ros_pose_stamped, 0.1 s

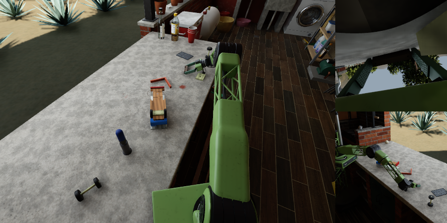R 1135 -142 16, 26 85 -45, -96 30 0, 104. Base. Head -8 48. Camera 18 184 739, 66 -9 -74, -14 -99 0
pose: {position: {x: 1.1354, y: -0.1417, z: 0.0160}, orientation: {x: -0.505, y: 0.686, z: 0.311, w: 0.422}}
gripper: {position: 0.1036}
base: {forward: 0.0000, left: 0.0000, turn_left: 0.000}
head: {pan: -0.138, tilt: 0.838}

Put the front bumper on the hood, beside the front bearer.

pose: {position: {x: 1.1354, y: -0.1408, z: 0.0161}, orientation: {x: -0.503, y: 0.687, z: 0.309, w: 0.423}}
gripper: {position: 0.0666}
head: {pan: -0.136, tilt: 0.838}
